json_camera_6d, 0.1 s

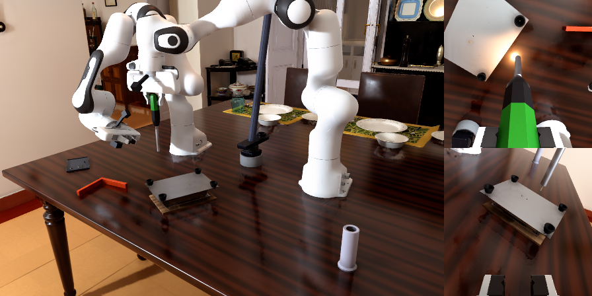R -371 -27 1475, 80 42 -43, -48 0 -88, 20. L -236 -163 1286, 1 94 33, -90 -13 41, 28. Camera 632, -2 -94 -35
{"right": {"position": [-0.371, -0.027, 1.475], "rotation": [0.366, -0.908, -0.201, -0.476, 0.003, -0.880], "gripper": 0.020}, "left": {"position": [-0.236, -0.163, 1.286], "rotation": [-0.432, 0.304, -0.849, -0.902, -0.133, 0.411], "gripper": 0.028}}

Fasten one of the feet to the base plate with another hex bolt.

{"right": {"position": [-0.380, -0.031, 1.492], "rotation": [0.514, -0.857, -0.028, -0.296, -0.146, -0.944], "gripper": 0.020}, "left": {"position": [-0.198, -0.142, 1.262], "rotation": [-0.430, 0.304, -0.850, -0.903, -0.125, 0.412], "gripper": 0.000}}
